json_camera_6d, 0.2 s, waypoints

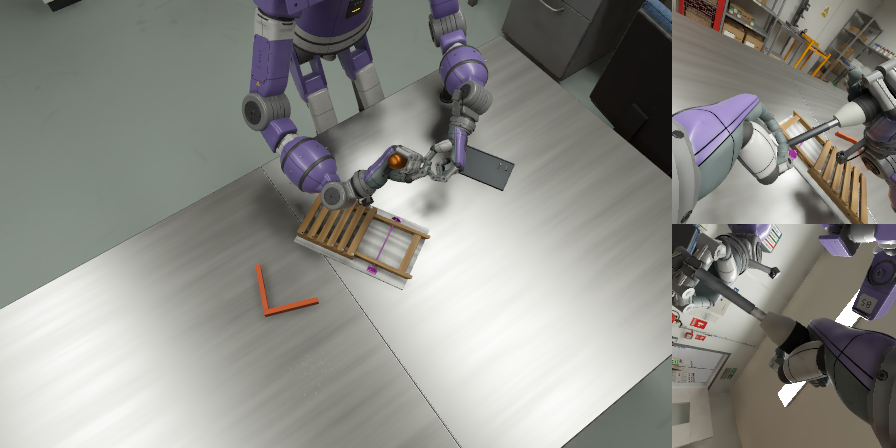R 201 -114 1012, 82 27 -50, 25 -96 -9, 0, tips 35 63 103, 20 36 70, 5 35 69, -9 32 63. L 222 -125 1170, -82 51 26, -44 -85 30, 0, tips 18 -40 106, 19 -53 108, 7 -45 63, -10 -43 56. Base. Camera 1100, -3 -45 -89
{"right": {"position": [0.201, -0.114, 1.012], "rotation": [0.506, 0.049, 0.861, 0.254, -0.963, -0.094], "gripper": 0.000, "thumb": [0.035, 0.063, 0.103], "index": [0.020, 0.036, 0.070], "middle": [0.005, 0.035, 0.069], "ring": [-0.009, 0.032, 0.063]}, "left": {"position": [0.222, -0.125, 1.170], "rotation": [-0.375, -0.126, -0.918, -0.437, -0.850, 0.295], "gripper": 0.000, "thumb": [0.018, -0.040, 0.106], "index": [0.019, -0.053, 0.108], "middle": [0.007, -0.045, 0.063], "ring": [-0.010, -0.043, 0.056]}, "base": [0.000, 0.000, 0.000]}

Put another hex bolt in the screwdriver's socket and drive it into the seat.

{"right": {"position": [0.199, -0.101, 1.015], "rotation": [0.500, 0.038, 0.865, 0.412, -0.889, -0.200], "gripper": 0.000, "thumb": [0.035, 0.066, 0.102], "index": [0.021, 0.046, 0.055], "middle": [0.006, 0.045, 0.056], "ring": [-0.010, 0.044, 0.054]}, "left": {"position": [0.222, -0.125, 1.170], "rotation": [-0.384, -0.127, -0.915, -0.431, -0.851, 0.299], "gripper": 0.000, "thumb": [0.019, -0.046, 0.102], "index": [0.020, -0.048, 0.105], "middle": [0.007, -0.045, 0.063], "ring": [-0.010, -0.043, 0.056]}, "base": [0.000, 0.000, 0.001]}
